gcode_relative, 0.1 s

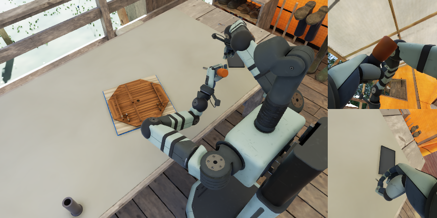R 510 -409 91, -5 36 -93, 13 -92 -36, 0, tips 14 33 90, 16 44 92, 6 37 59, -8 35 52. L 341 -166 295, -28 -93 25, -60 -3 -80, 0, tips 30 -53 86, 17 -31 58, 4 -30 57, -8 -29 52. Base. Camera -74 531 994, 48 -39 -79, -66 -75 -4

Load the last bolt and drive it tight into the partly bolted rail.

T1 G91 G1 X1.2 Y-8.5 Z-2.7 A-1.2 B-0.6 C2.4 S0.0
T2 G91 G1 X0.0 Y0.0 Z0.0 A0.0 B0.0 C0.0 S0.6
